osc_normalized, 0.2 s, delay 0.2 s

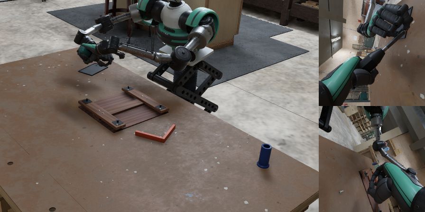R 549 -12 852, 19 61 -77, -55 71 44, 0, tips 18 39 106, 19 52 107, 6 45 64, -10 42 57, -22 41 52. L 706 -6 909, 57 -33 -75, 21 94 -25, 0, tips 36 -65 101, 20 -35 72, 6 -34 71, -9 -29 68, -21 -28 67. Base. Camera 1723 1672 1714, -60 -65 -47, -75 66 5

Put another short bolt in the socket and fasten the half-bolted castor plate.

[-0.003, 0.000, -0.004, 0.070, 0.030, 0.063, 0.99, 0.000, 0.000, 0.000, 0.000, 0.000, 0.000, 0.000, 0.000, 0.000, 0.000, 0.000, 0.000, 0.000, 0.000, 0.000, 0.000, 0.000, 0.000, 0.000, 0.000, 0.000, 1.00, 0.000, 0.000, 0.000, 0.000, 0.000, 0.000, 0.000, 0.000, 0.000, 0.000, 0.000, 0.000, 0.000, 0.000, 0.000, 0.000, 0.000, 0.000]
